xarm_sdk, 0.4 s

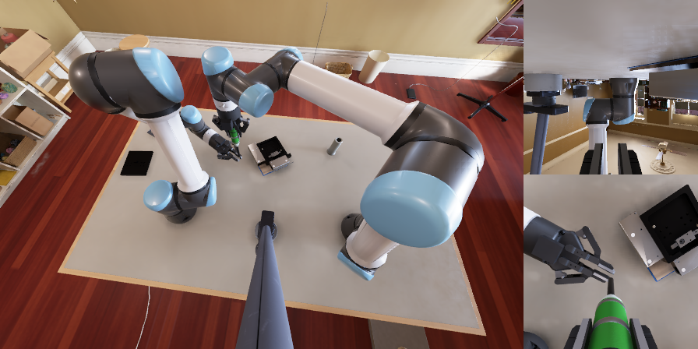R 318 167 294, 2 0 -100, 0 -100 0, 31. L 330 188 88, -49 -86 -14, 87 -50 1, 12. Camera -100 7 842, 42 5 -91, 12 -99 0
right.set_servo_cartesian([317.8, 167.3, 294.0, -179.9, -1.3, -0.1])
right.set_gripper_position(309)
left.set_servo_cartesian([330.4, 187.7, 88.0, 177.8, 82.2, 58.0])
left.set_gripper_position(120)

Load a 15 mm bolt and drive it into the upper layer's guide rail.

right.set_servo_cartesian([320.8, 160.7, 299.6, -179.9, -1.2, -0.1])
right.set_gripper_position(3)
left.set_servo_cartesian([333.7, 194.1, 88.5, 175.2, 82.2, 55.4])
